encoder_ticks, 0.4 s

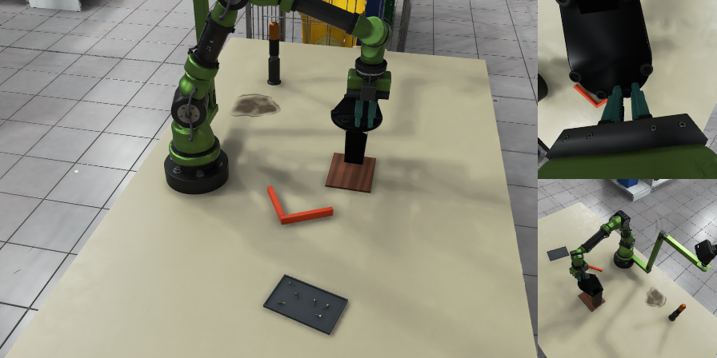R joints -14 19 -13 91 -20 85 62, 424 31 210, -1 0 -100, 100 7 -1, 18. Camera 465 -1109 898, -19 77 -61, 97 23 -1
1883,2259,1898,3078,1821,3014,2751,18

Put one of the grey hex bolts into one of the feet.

1883,2258,1898,3074,1819,3020,2748,33
